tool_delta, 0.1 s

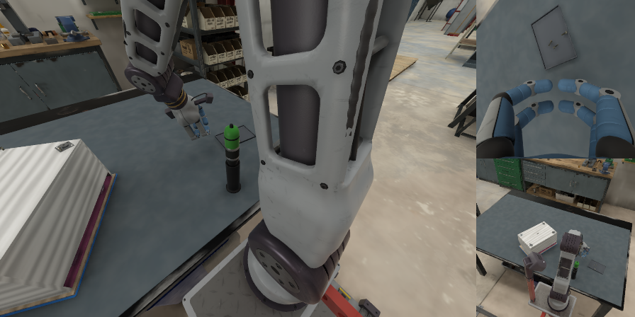R -125 338 476, 24 88 40, 24 35 -91, 7, tips 18 -11 131, 18 11 130, -18 11 131, -18 -11 131. Base. Camera 433, 0 72 70, 100 0 0

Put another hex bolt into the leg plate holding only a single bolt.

R536499539477496523501t500500500i500500500m500500500r500500500 B500500500
